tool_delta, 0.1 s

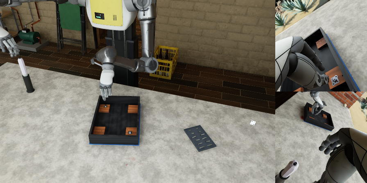R -687 570 1143, 0 100 0, 88 0 -47, 79, tips 11 4 134, 25 98 136, 6 99 136, -11 99 131. L -175 772 1002, -2 100 -4, -1 4 100, 4, tips 16 -36 135, 17 -65 136, 7 -47 80, -11 -43 71. Base. Camera 863, 0 59 81, 100 0 0

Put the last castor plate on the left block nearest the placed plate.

R500500500500500500501t499500500i500500500m500500500r500500500 L500500487500500500501t500500500i500500500m500500500r500500500 B500500500
